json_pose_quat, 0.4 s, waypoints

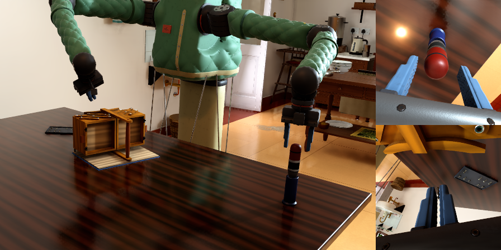R 724 39 217, -52 -39 -76, 85 -31 -42, 6. L 650 925 202, 0 0 -100, -26 97 0, 59. Camera 1954 1449 631, -78 -57 -27, -60 80 5
{"right": {"position": [0.724, 0.039, 0.217], "rotation": [0.011, -0.732, -0.587, 0.345], "gripper": 0.006}, "left": {"position": [0.650, 0.925, 0.202], "rotation": [0.001, -0.130, 0.991, 0.001], "gripper": 0.059}}

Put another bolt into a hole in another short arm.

{"right": {"position": [0.738, 0.099, 0.228], "rotation": [-0.073, -0.861, -0.375, 0.335], "gripper": 0.000}}
